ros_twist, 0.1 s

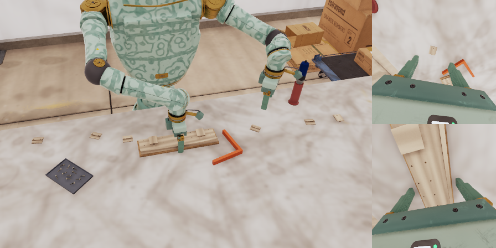R 488 5 778, -1 0 -100, 100 0 -1, 104. L 493 360 923, 0 -1 -100, 79 -61 0, 74. Base. Camera 1366 -161 1711, -71 16 -69, 22 98 0

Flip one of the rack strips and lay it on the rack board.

right_twist: {linear: {x: -0.004, y: 0.002, z: 0.100}, angular: {x: 0.00, y: 0.00, z: 0.00}}
right_gripper: {position: 0.104}
left_twist: {linear: {x: 0.003, y: 0.001, z: -0.109}, angular: {x: 0.00, y: 0.00, z: 0.00}}
left_gripper: {position: 0.034}
cmd_vel: {linear: {x: 0.000, y: 0.000}, angular: {z: 0.00}}
